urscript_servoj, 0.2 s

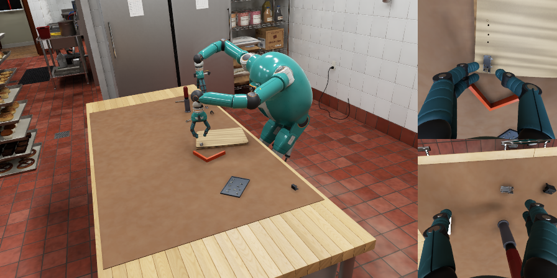R joints 88 108 -64 119 103 -80 -56, 408 -400 892, 0 0 -100, 0 100 0, 126, tips 0 -75 146, 12 74 147, -12 74 147. L joints 94 52 -52 67 -103 98 -163, 634 245 839, 0 0 -100, -96 27 0, 29, tips 0 23 145, 12 -22 147, -12 -23 147. Torso joints 389. Base. Camera 1119 1900 1669, -27 -85 -45, -94 34 -7
servoj([1.5373, 1.8909, -1.1158, 2.0748, 1.7962, -1.4009, -0.9735]) # right
rq_move(0) # right
set_thumb([0.000, -0.075, 0.146]) # right
set_index([0.012, 0.074, 0.147]) # right
set_middle([-0.012, 0.074, 0.147]) # right
servoj([1.6405, 0.9054, -0.9036, 1.1735, -1.8019, 1.7042, -2.8414]) # left
rq_move(197) # left
set_thumb([0.000, 0.023, 0.145]) # left
set_index([0.012, -0.022, 0.147]) # left
set_middle([-0.012, -0.023, 0.147]) # left
set_torso([0.389])
set_base([0.000, 0.000, 0.0000])

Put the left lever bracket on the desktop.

servoj([1.5374, 1.8901, -1.1157, 2.0746, 1.7955, -1.4018, -0.9735]) # right
servoj([1.6505, 0.9113, -0.9003, 1.1811, -1.7953, 1.7173, -2.8361]) # left
set_thumb([0.000, 0.022, 0.145]) # left
set_index([0.012, -0.022, 0.146]) # left
